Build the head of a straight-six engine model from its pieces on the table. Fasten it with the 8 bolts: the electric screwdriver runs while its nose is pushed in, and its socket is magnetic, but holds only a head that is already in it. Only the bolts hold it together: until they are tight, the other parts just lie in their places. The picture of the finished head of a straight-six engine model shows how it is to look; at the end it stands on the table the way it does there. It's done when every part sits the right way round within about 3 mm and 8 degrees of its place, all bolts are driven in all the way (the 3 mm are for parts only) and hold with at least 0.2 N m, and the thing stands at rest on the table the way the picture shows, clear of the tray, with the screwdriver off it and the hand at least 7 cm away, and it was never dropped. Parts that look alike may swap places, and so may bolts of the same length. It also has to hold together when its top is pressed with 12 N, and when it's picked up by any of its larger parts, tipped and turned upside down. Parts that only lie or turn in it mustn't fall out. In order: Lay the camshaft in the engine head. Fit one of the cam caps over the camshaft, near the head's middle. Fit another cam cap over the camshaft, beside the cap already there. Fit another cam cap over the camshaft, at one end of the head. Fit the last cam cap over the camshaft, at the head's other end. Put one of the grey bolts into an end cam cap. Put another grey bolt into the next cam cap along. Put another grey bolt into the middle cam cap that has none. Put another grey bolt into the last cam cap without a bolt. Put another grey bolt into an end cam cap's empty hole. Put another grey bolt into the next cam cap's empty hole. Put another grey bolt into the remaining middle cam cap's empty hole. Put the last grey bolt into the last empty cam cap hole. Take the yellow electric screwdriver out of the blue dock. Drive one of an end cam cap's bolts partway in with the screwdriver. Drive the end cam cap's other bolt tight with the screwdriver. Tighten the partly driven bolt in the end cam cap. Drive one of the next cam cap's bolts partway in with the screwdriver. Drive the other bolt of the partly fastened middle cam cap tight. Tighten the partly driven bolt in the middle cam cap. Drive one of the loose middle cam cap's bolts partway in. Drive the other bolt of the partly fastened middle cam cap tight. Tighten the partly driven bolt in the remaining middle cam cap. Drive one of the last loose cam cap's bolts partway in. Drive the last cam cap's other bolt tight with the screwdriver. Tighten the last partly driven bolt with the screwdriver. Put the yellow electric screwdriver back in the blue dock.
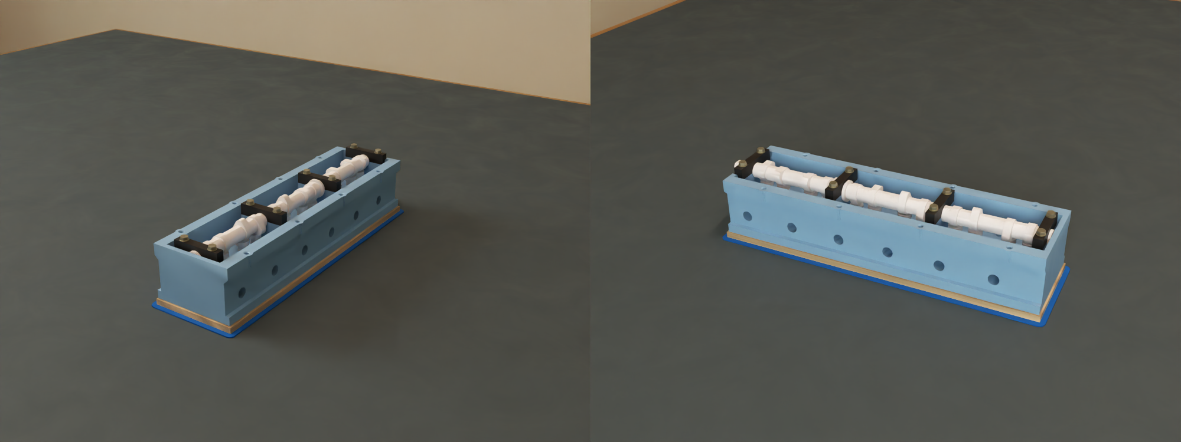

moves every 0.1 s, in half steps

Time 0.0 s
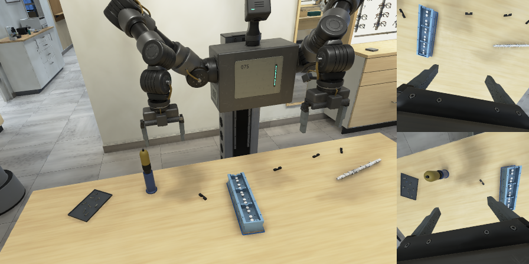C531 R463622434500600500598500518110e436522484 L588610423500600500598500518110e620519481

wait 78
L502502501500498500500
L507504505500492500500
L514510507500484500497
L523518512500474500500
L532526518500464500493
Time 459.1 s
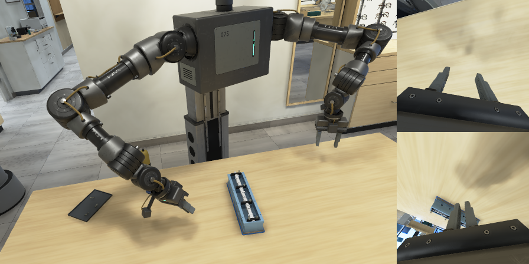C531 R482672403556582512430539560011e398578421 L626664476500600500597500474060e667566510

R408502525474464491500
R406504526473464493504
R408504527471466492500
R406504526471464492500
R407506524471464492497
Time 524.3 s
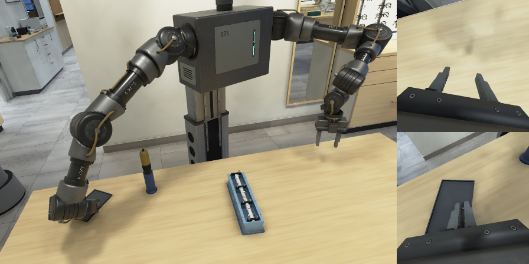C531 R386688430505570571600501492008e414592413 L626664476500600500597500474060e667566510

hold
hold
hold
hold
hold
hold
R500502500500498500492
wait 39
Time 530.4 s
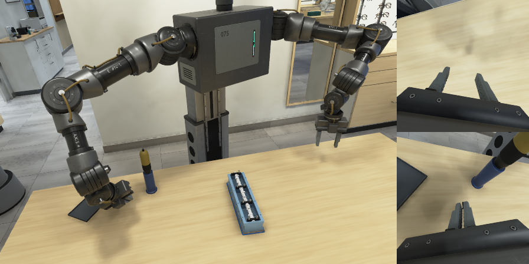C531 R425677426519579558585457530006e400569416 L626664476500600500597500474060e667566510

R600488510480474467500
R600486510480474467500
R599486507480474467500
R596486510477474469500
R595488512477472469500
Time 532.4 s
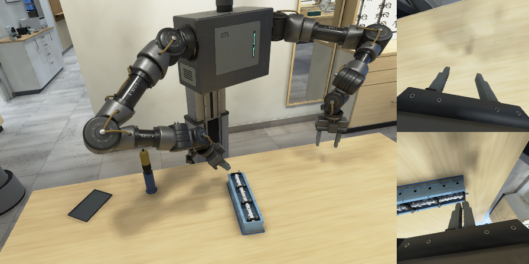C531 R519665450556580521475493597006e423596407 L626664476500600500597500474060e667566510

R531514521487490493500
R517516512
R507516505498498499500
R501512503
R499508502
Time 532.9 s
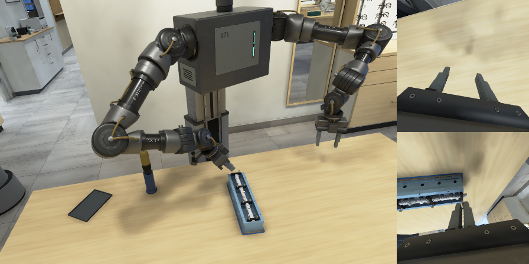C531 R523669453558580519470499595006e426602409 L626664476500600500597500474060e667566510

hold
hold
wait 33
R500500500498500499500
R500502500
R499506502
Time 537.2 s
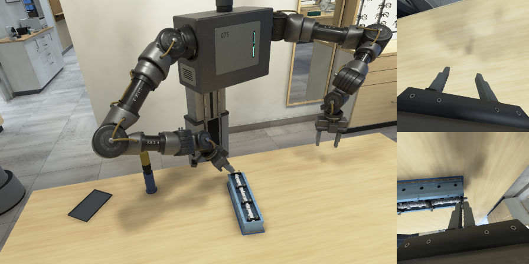C531 R523672453558580518470501595006e425604411 L626664476500600500597500474060e667566510

R500506500
R500506500
R498504499
R498504499
R499506502
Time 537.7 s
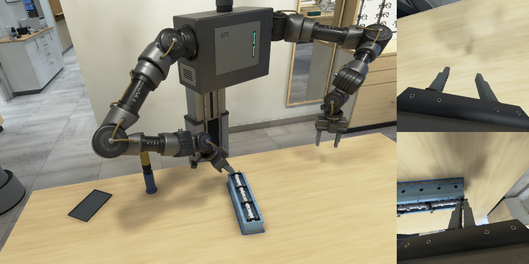C531 R523673453558579518470501595006e425604412 L626664476500600500597500474060e667566510

R499508502
R500500500500500500500
hold
hold
hold
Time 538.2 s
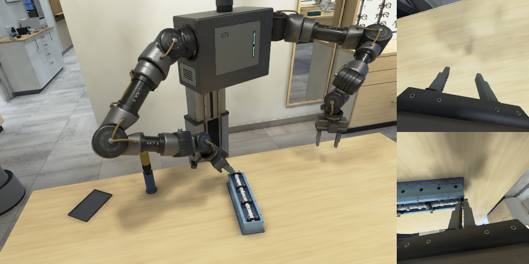C531 R523673453559579518470501595006e425604412 L626664476500600500597500474060e667566510

hold
hold
hold
hold
hold
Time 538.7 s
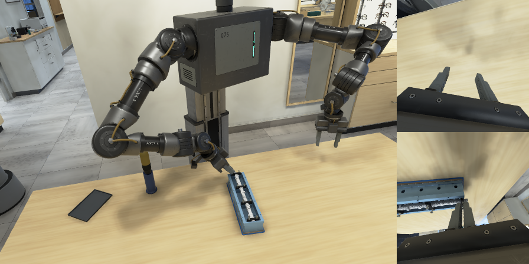C531 R523673453559579518470501595006e425604412 L626664476500600500597500474060e667566510

hold
hold
R498502499
hold
hold
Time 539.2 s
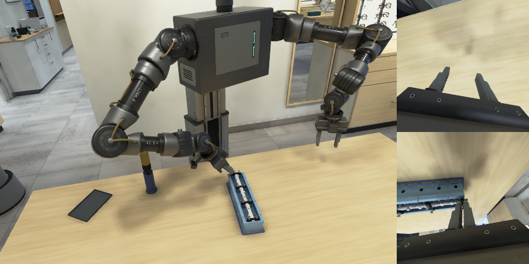C531 R523673453559579518470501595006e424604412 L626664476500600500597500474060e667566510

hold
R500502500499500502500
hold
hold
hold
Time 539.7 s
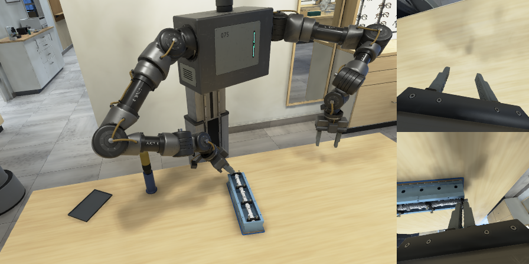C531 R523673453558579517470501595006e425604412 L626664476500600500597500474060e667566510

hold
hold
hold
hold
hold
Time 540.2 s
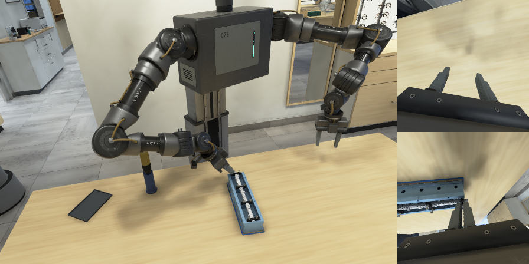C531 R523673453558579517470501595006e425604412 L626664476500600500597500474060e667566510

hold
hold
hold
R502502501
R501502503
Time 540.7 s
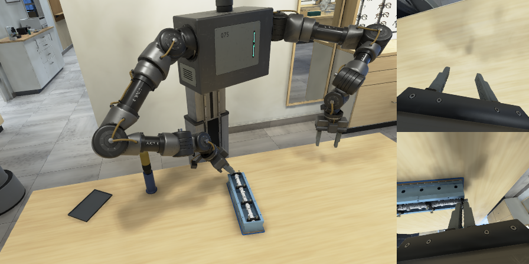C531 R523673453558579517470501595006e425604412 L626664476500600500597500474060e667566510

hold
hold
hold
hold
hold
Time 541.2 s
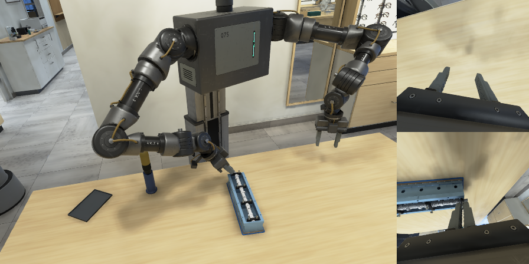C531 R523673453558579517470501595006e425605412 L626664476500600500597500474060e667566510

hold
hold
hold
hold
R499504502
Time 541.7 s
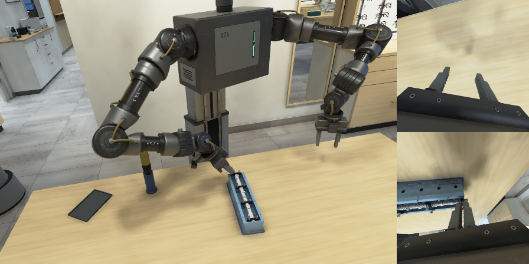C531 R523673453558579517470501595006e425605412 L626664476500600500597500474060e667566510

hold
R497502501
hold
hold
R498504499
hold
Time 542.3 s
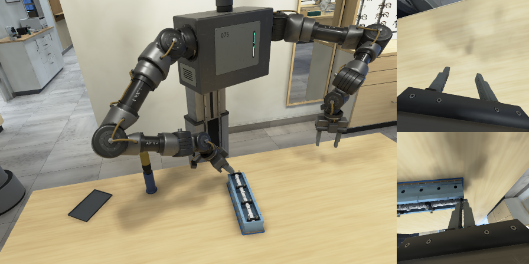C531 R522673453559579517470501595006e424604412 L626664476500600500597500474060e667566510

R501504498
R501504496
hold
hold
hold
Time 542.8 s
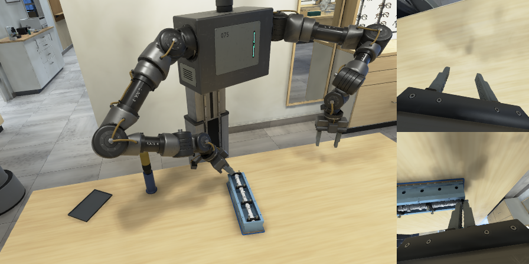C531 R523674453558580517470501595006e425605412 L626664476500600500597500474060e667566510

hold
hold
hold
hold
hold
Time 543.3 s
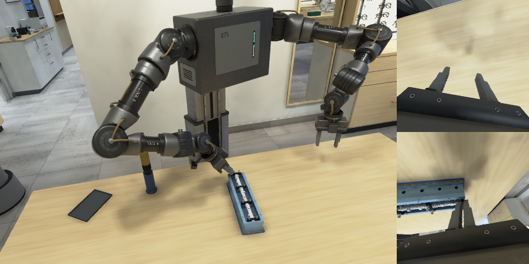C531 R523674453558580517470501595006e425605412 L626664476500600500597500474060e667566510

hold
hold
R502502501
R500504500
R499506502
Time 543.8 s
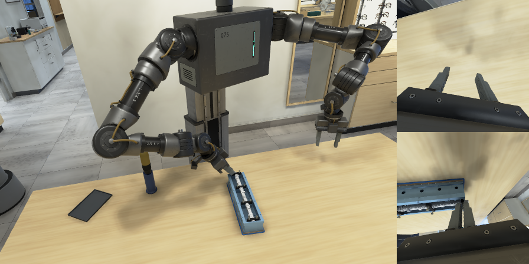C531 R523674453558580517470501595006e425605412 L626664476500600500597500474060e667566510

R499506502
R501506503
hold
hold
hold
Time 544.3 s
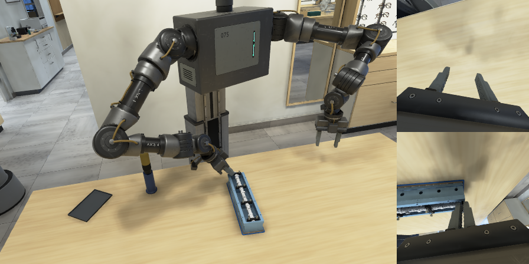C531 R523675453558580517470501595006e425605413 L626664476500600500597500474060e667566510

hold
hold
hold
hold
hold
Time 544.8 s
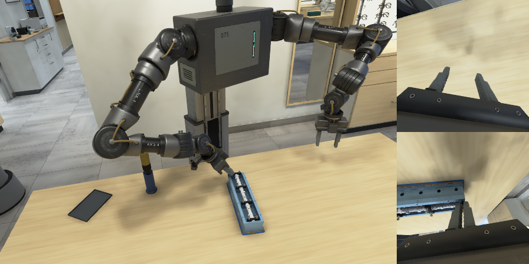C531 R523675453558580517470501595006e425605413 L626664476500600500597500474060e667566510

R500500500500500500514
R500500500500500500505
hold
hold
hold
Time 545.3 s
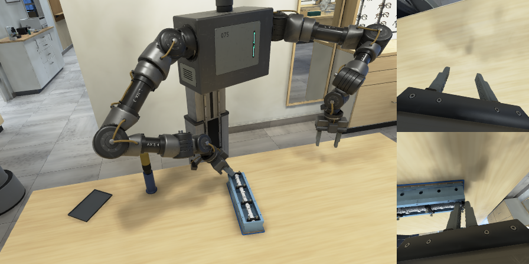C531 R523675453558580517470501595011e425605413 L626664476500600500597500474060e667566510

hold
hold
hold
hold
hold
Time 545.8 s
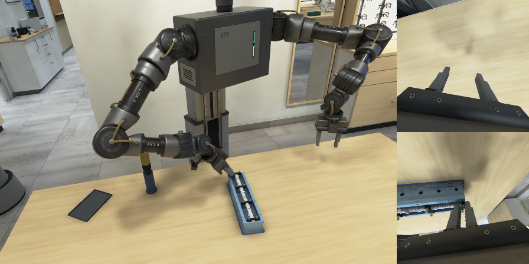C531 R523675453558580517470501595011e425605413 L626664476500600500597500474060e667566510

hold
hold
hold
hold
hold
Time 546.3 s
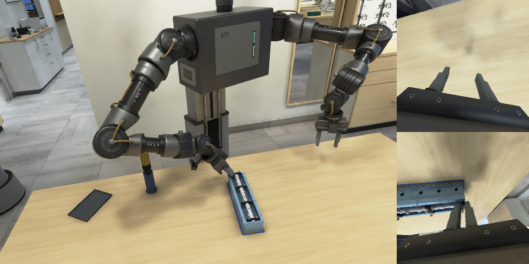C531 R523675453558580517470501595011e425605413 L626664476500600500597500474060e667566510

hold
hold
hold
hold
hold
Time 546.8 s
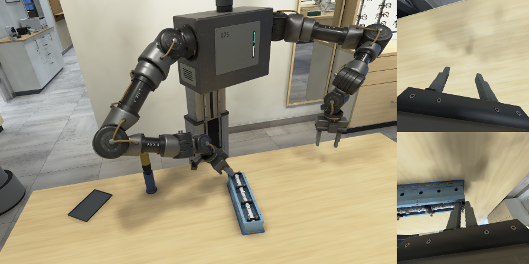C531 R523675453558580517470501595011e425605413 L626664476500600500597500474060e667566510

hold
hold
hold
hold
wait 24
R499496502
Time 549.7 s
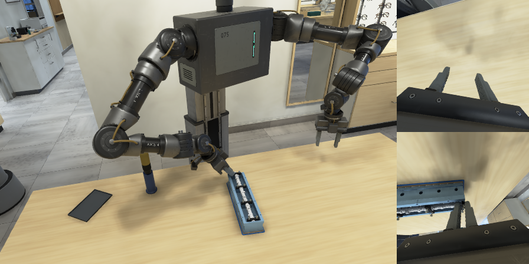C531 R523675453558580517470501595011e425605413 L626664476500600500597500474060e667566510

R499490502 L500502500
R500482500e499480502
R501474498e499470504
R500470500e499466504
R499468502e500466500
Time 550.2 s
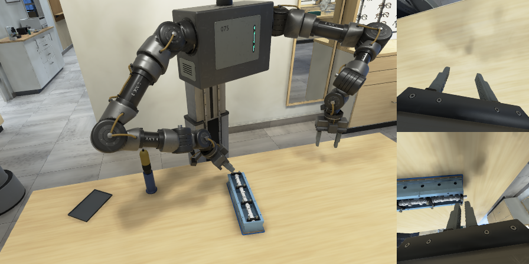C531 R523670453558580517470501595011e425600413 L626665476500600500597500474060e666564510

R500462500e500460500
R501458498e500458500
R500458500e500458500
R500458500e500458500
R500458500e500458500
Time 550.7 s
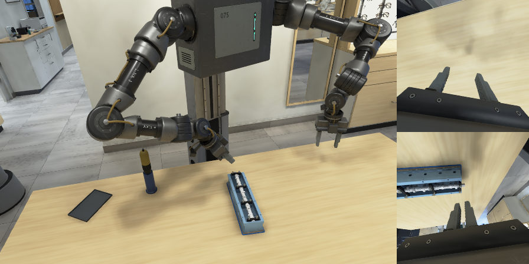C531 R523659453558580517470501595011e425589413 L626665476500600500597500474060e665561510

R500460500e500460500
R500464500e500464500 L500498500
R500470500e500468500
R499474502
R502480501e500480500
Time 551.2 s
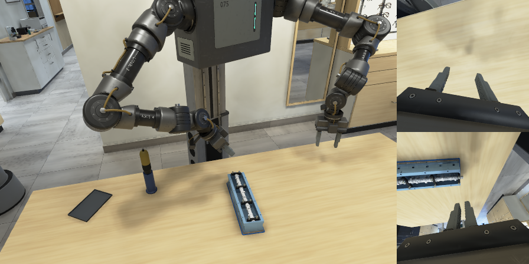C531 R523650453558580517470501595011e425581413 L626665476500600500597500474060e663558509

R500488500 L500498500
R500494500
hold
hold
hold
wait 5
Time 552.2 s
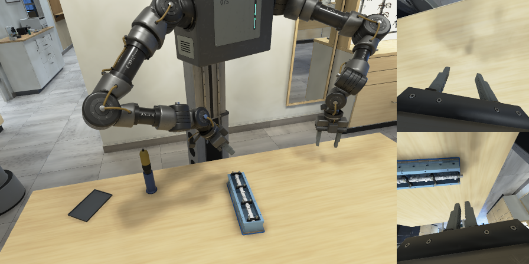C531 R523649453558580517470501595011e425579413 L626664476500600500597500474060e662557509

B495500497
R496498501500502500500 L498500495500502500500 B483500490
R487498502498504499500 L490498486500504500500 B468501481
R476496507498508499500 L481494481498506499500 B455501471
R469496508499508497500 L475492481498508499500 B447502467
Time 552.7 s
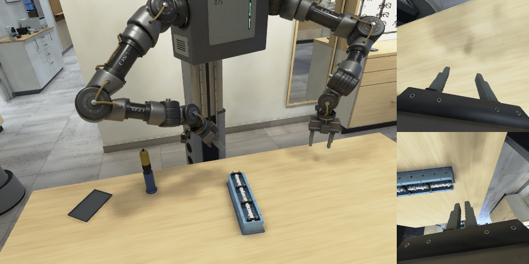C531 R512649462559580513477501597011e411578429 L616665478500600500595500468060e653557511

R477498505499506497500 L482496485 B446502467
B451502471
R510500495 L508504501 B462501479
R521502495501496503500 L518504509500498500500 B476501488
R525502494501492503500 L521504518500494500500
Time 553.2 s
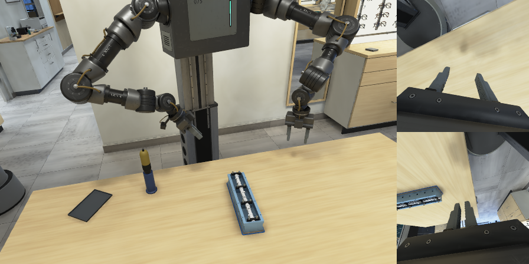C531 R493648485561579506488502599011e390578460 L598664489500600499590499457060e639558516

R522502491502492501500 L521504520502492501500
R517502493 L516504514502494501500
R507500498500498500500 L507500509
hold
hold
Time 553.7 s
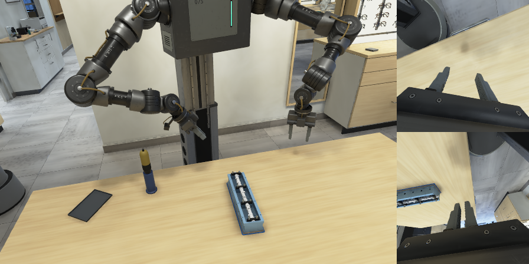C531 R496649483560579508484502599011e393579458 L602664492500600500592500461060e642557521

hold
hold
hold
hold
B500500500
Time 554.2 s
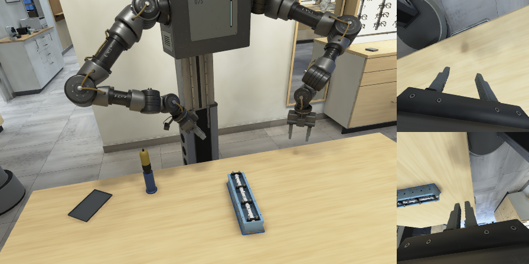C531 R496649483560579509484502599011e393579458 L602664492500600500592500461060e642557521

hold
hold
hold
hold
hold
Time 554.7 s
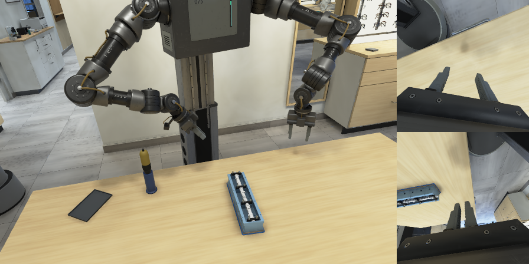C531 R496649483560579508484502599011e393579458 L602664492500600500592500461060e642557521

hold
hold
hold
hold
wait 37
R498500499500500500505
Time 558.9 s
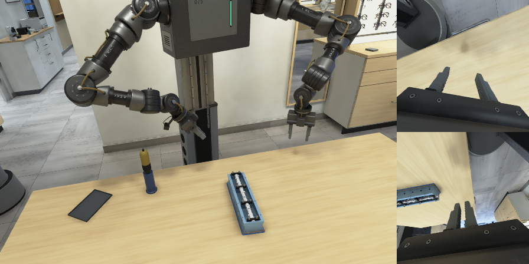C531 R496649484560579508484502599011e393579458 L602664493500600500592500461060e642557521

R494496494499500502500
R486494486
R475488474500500506500
R464484464499502508507
R453478454500502513500
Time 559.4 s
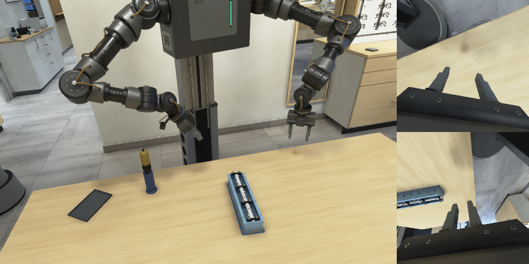C531 R491646478557582508484502599023e390574456 L602664493500600500592500461060e642557521

R442476448499500515509
R434472441498500516500
R428472441499502521510
R423472441498502523500
R419472440498502523509
